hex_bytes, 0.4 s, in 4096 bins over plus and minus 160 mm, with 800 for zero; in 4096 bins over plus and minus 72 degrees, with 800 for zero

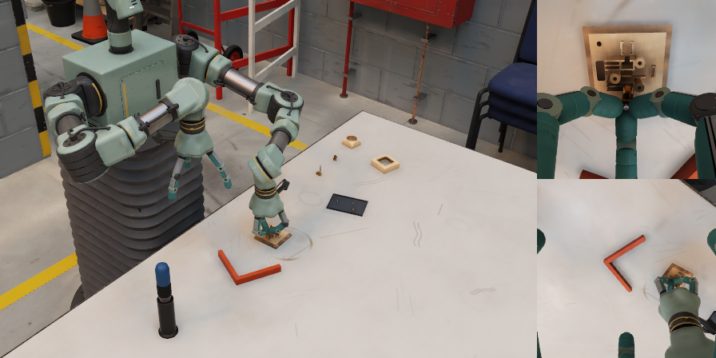R -168 924 1355, 0 100 0, 62 0 78, 142, tips 0 -82 147, 71 41 147, -71 41 147. L 16 1169 1459, 4 99 10, 99 -3 -14, 2, tips 0 11 133, 10 -6 133, -3 -2 130. Base. Camera 1204, 1 56 83, 100 -2 0

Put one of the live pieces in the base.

8008008008008008000008008008008008008008008008007FA801804800800800FFE800800800800800800800800800800800800
